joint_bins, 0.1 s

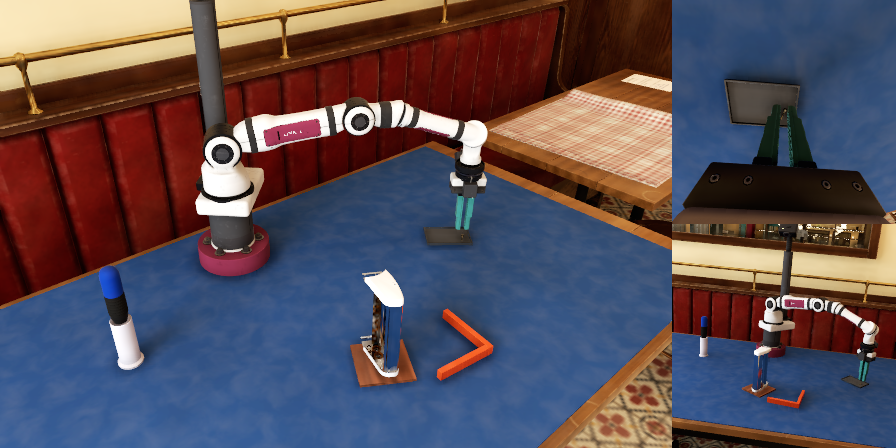R joints -14 75 34 -24 84 75, 556 137 36, 0 0 -100, 100 8 0, 10. Camera 354 -1134 804, -8 85 -52, 100 9 0

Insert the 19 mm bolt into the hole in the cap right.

128 129 128 128 127 130 32
